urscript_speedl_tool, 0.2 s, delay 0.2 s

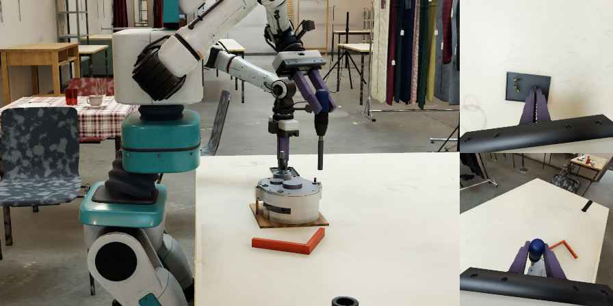R 229 237 1632, 38 71 -60, -84 0 -54, 34. L 165 502 2066, 0 100 0, 35 0 -94, 3. Base. Camera 519, 0 21 98, 100 1 0

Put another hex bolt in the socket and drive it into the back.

speedl(in_tool([0.000, 0.000, 0.000, 0.00, 0.00, 0.00]), a=5) # right
rq_move(207) # right
speedl(in_tool([0.000, 0.000, 0.000, 0.00, 0.00, 0.00]), a=5) # left
rq_move(255) # left
set_base([0.000, 0.000, 0.00])
